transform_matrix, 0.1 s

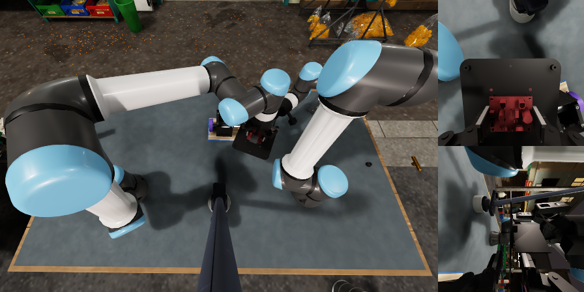R 319 -195 202, -67 74 0, 1 0 100, 30. L 244 -149 227, -1 -1 -100, 39 92 -1, 62. Camera -99 1 842, 43 0 -90, 1 -100 0
right matrix: -0.741 0.007 -0.671 0.319 -0.671 0.001 0.741 -0.195 0.006 1.000 0.004 0.202; gripper: 0.030
left matrix: -0.922 0.387 -0.008 0.244 0.388 0.922 -0.012 -0.149 0.003 -0.014 -1.000 0.227; gripper: 0.062

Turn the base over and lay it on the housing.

right matrix: -0.742 0.006 -0.670 0.315 -0.670 0.002 0.742 -0.191 0.006 1.000 0.002 0.204
left matrix: -0.922 0.387 -0.008 0.244 0.388 0.922 -0.013 -0.149 0.003 -0.015 -1.000 0.228; gripper: 0.052
